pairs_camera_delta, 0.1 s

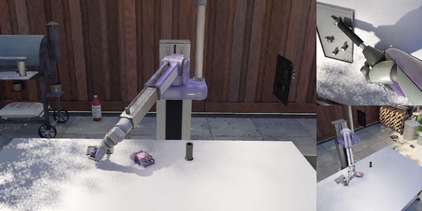R -376 251 1692, -92 0 39, 9 97 22, 0, tips 36 65 102, 19 31 76, 5 29 74, -8 25 70, -21 27 71. Base. Camera 877, 0 -94 -35

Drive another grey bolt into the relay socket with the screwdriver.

position x=+2 y=-5 z=+0 rotation rx=-0.4 ry=+0.0 rz=+0.0 thumb thumb_x=-3 thumb_y=+8 thumb_z=-5 index index_x=+1 index_y=-2 index_z=-24 middle middle_x=+1 middle_y=-1 middle_z=-5 ring ring_x=+0 ring_y=+2 ring_z=-19 little little_x=+2 little_y=+0 little_z=-25 | base forward=+0 left=+0 turn_left=+0.0
